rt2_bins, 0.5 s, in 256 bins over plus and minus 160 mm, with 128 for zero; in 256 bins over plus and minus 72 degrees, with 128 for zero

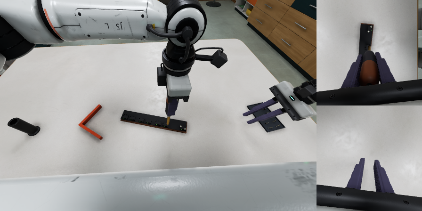R 363 -405 68, 4 43 -90, 99 12 10, 24. L 364 -58 177, 0 0 -100, -100 0 0, 32. Base. Camera 141 -3 523, 56 -3 -83, -5 -100 0

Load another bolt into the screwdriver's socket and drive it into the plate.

0 130 40 127 91 131 136 236 128 128 128 128 128 128 211 128 128 128
